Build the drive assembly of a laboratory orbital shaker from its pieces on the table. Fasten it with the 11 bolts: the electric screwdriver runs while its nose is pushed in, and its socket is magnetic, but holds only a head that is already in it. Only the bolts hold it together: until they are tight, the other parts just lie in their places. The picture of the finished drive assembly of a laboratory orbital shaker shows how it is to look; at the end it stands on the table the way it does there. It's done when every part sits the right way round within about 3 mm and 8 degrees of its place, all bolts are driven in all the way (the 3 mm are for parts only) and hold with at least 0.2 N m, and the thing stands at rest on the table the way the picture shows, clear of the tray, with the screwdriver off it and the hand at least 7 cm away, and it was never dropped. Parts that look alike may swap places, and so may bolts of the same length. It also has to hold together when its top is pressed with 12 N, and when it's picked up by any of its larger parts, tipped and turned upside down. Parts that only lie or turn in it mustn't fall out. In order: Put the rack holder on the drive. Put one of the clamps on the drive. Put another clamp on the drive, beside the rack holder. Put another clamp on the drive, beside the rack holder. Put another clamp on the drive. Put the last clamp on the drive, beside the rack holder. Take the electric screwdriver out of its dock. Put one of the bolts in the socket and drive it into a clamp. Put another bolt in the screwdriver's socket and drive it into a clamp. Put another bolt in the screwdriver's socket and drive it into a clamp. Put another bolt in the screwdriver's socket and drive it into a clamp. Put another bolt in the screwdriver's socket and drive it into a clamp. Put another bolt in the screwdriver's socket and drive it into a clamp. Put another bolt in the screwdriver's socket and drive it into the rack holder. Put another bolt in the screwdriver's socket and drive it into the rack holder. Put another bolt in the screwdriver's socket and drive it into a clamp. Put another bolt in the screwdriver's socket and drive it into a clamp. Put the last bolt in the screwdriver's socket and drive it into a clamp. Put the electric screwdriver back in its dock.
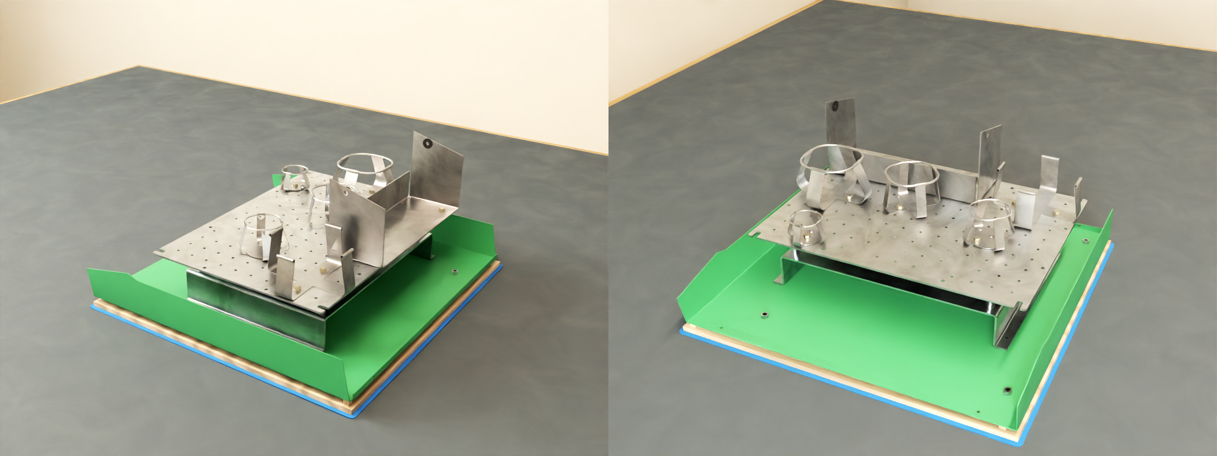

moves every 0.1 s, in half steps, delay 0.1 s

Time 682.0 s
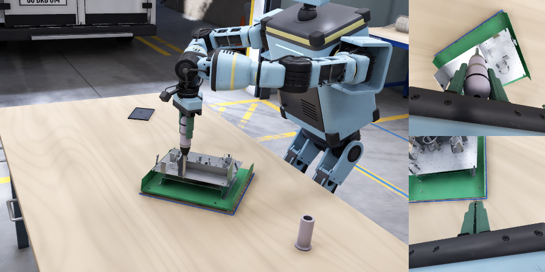C523 R491665672490567426401501515002e506608786 L494642587501600501454500589036e570587581

hold
hold
hold
hold
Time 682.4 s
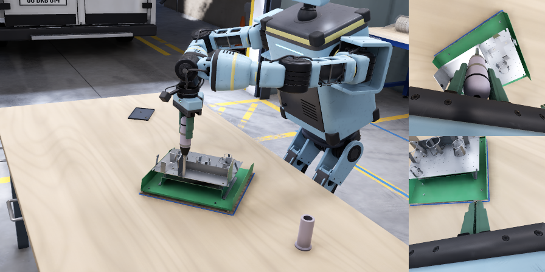C523 R491664671490567426401502515002e506608785 L494642587501600501453500588036e571587581

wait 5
R500500500
hold
hold
hold
L500504500
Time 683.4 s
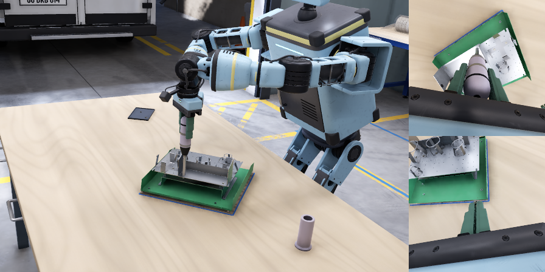C523 R491664671490567426401501515002e506608785 L494642587501600500454500589036e571587581

L498496500
L498484502
L498470502e500480502
L498446502
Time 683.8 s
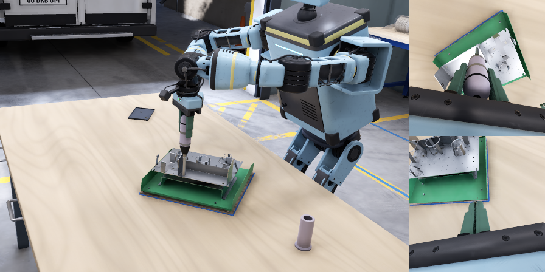C523 R491664671490567426401502515002e506608785 L494639587501600501454500589036e570585582

L500436500
L500432502
L501432506
L499438522504500499500
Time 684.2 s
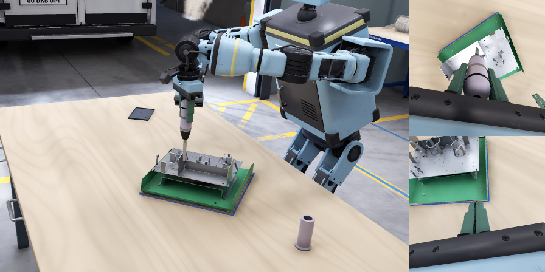C523 R491664671490567426401501515002e506608785 L494625588501600501454500589036e570578583

L497450541506500499500e492472519
L496464563510500499500
L494474579512502498500
L492490590516502498500
